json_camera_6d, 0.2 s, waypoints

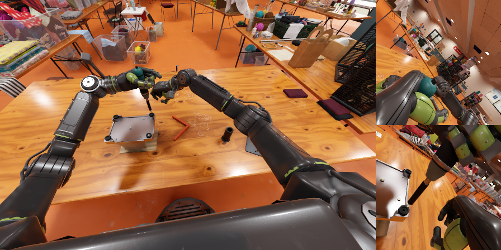R -149 -126 662, -24 52 82, -90 -44 2, 5, tips 17 33 107, 18 61 108, 6 44 74, -10 40 66, -21 39 59. L -121 -166 458, 92 30 -24, -38 74 -55, 21, tips 15 -22 125, 15 -72 125, 6 -44 75, -9 -37 71, -22 -33 68. Base. Head -8 52. Camera 611, 0 -62 -79
{"right": {"position": [-0.149, -0.126, 0.662], "rotation": [-0.376, 0.729, -0.572, -0.896, -0.444, 0.023], "gripper": 0.005, "thumb": [0.017, 0.033, 0.107], "index": [0.018, 0.061, 0.108], "middle": [0.006, 0.044, 0.074], "ring": [-0.010, 0.040, 0.066], "little": [-0.021, 0.039, 0.059]}, "left": {"position": [-0.121, -0.166, 0.458], "rotation": [-0.010, -0.598, -0.801, -0.383, 0.743, -0.549], "gripper": 0.021, "thumb": [0.015, -0.022, 0.125], "index": [0.015, -0.072, 0.125], "middle": [0.006, -0.044, 0.075], "ring": [-0.009, -0.037, 0.071], "little": [-0.022, -0.033, 0.068]}, "base": [0.000, 0.000, 0.000], "head": [-0.136, 0.904]}

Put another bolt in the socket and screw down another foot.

{"right": {"position": [-0.149, -0.126, 0.662], "rotation": [-0.376, 0.729, -0.572, -0.896, -0.444, 0.023], "gripper": 0.005, "thumb": [0.017, 0.033, 0.106], "index": [0.018, 0.061, 0.108], "middle": [0.006, 0.044, 0.074], "ring": [-0.009, 0.040, 0.066], "little": [-0.021, 0.039, 0.059]}, "left": {"position": [-0.120, -0.166, 0.458], "rotation": [-0.004, -0.594, -0.805, -0.383, 0.744, -0.547], "gripper": 0.020, "thumb": [0.015, -0.023, 0.124], "index": [0.015, -0.071, 0.125], "middle": [0.007, -0.044, 0.073], "ring": [-0.010, -0.042, 0.060], "little": [-0.022, -0.039, 0.053]}, "base": [0.000, 0.000, 0.000], "head": [-0.136, 0.904]}
